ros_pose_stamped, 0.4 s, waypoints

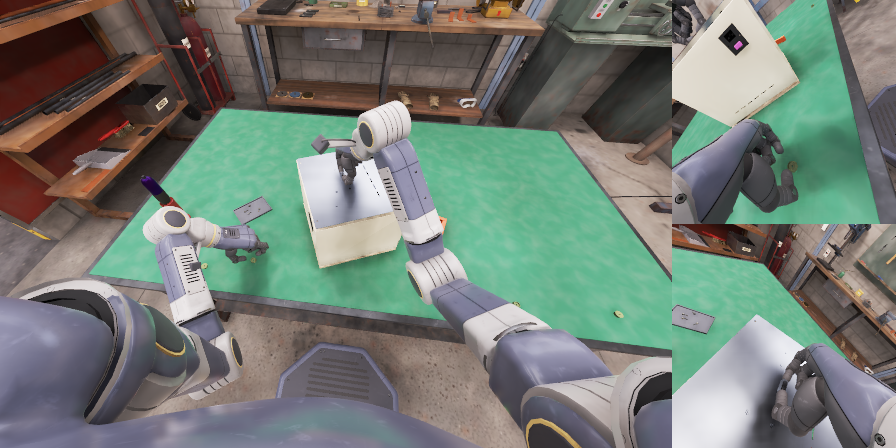R 553 46 964, -2 6 -100, 92 39 0, 5, tips 18 32 107, 18 59 108, 6 45 63, -10 43 56, -22 42 51. L 376 295 780, 0 -1 -100, -50 87 -1, 14, tips 17 -26 106, 18 -67 108, 6 -44 74, -10 -40 66, -22 -39 60. Base. Camera 106 10 1381, 57 7 -82, 13 -99 0
right_pose: {position: {x: 0.5529, y: 0.0461, z: 0.9642}, orientation: {x: -0.550, y: -0.835, z: -0.019, w: 0.025}}
right_gripper: {position: 0.0055}
right_thumb: {thumb_x: 0.0176, thumb_y: 0.0316, thumb_z: 0.1074}
right_index: {index_x: 0.0183, index_y: 0.0592, index_z: 0.1084}
right_middle: {middle_x: 0.0065, middle_y: 0.0449, middle_z: 0.0627}
right_ring: {ring_x: -0.0100, ring_y: 0.0428, ring_z: 0.0562}
right_little: {little_x: -0.0221, little_y: 0.0415, little_z: 0.0510}
left_pose: {position: {x: 0.3763, y: 0.2955, z: 0.7803}, orientation: {x: -0.259, y: 0.966, z: -0.003, w: 0.000}}
left_gripper: {position: 0.0143}
left_thumb: {thumb_x: 0.0171, thumb_y: -0.0262, thumb_z: 0.1064}
left_index: {index_x: 0.0175, index_y: -0.0673, index_z: 0.1079}
left_middle: {middle_x: 0.0064, middle_y: -0.0437, middle_z: 0.0740}
left_ring: {ring_x: -0.0097, ring_y: -0.0403, ring_z: 0.0662}
left_little: {little_x: -0.0215, little_y: -0.0391, little_z: 0.0597}
base: {forward: 0.0000, left: 0.0000, turn_left: 0.000}

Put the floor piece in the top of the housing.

right_pose: {position: {x: 0.5534, y: 0.0460, z: 0.9602}, orientation: {x: -0.552, y: -0.833, z: -0.022, w: 0.026}}
right_gripper: {position: 0.0000}
right_thumb: {thumb_x: 0.0190, thumb_y: 0.0488, thumb_z: 0.0981}
right_index: {index_x: 0.0223, index_y: 0.0414, index_z: 0.0947}
right_middle: {middle_x: 0.0065, middle_y: 0.0450, middle_z: 0.0626}
right_ring: {ring_x: -0.0101, ring_y: 0.0425, ring_z: 0.0569}
right_little: {little_x: -0.0218, little_y: 0.0415, little_z: 0.0508}
left_pose: {position: {x: 0.3761, y: 0.2956, z: 0.7803}, orientation: {x: -0.259, y: 0.966, z: -0.002, w: 0.000}}
left_gripper: {position: 0.0144}
left_thumb: {thumb_x: 0.0177, thumb_y: -0.0261, thumb_z: 0.1069}
left_index: {index_x: 0.0175, index_y: -0.0674, index_z: 0.1080}
left_middle: {middle_x: 0.0064, middle_y: -0.0437, middle_z: 0.0741}
left_ring: {ring_x: -0.0097, ring_y: -0.0404, ring_z: 0.0665}
left_little: {little_x: -0.0212, little_y: -0.0393, little_z: 0.0601}
